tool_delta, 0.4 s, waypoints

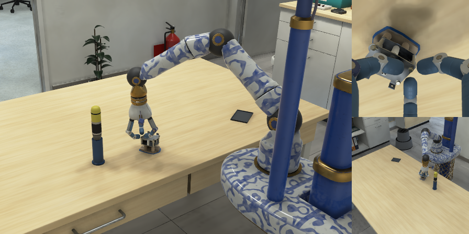R -106 824 1532, 7 100 5, -92 4 39, 19, tips 0 -17 132, 15 9 133, -15 9 132. Base. Camera 884, 1 43 90, 100 -3 0

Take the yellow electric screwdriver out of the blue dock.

R497499470499500499503t500497500i502501500m498501500 B500500500
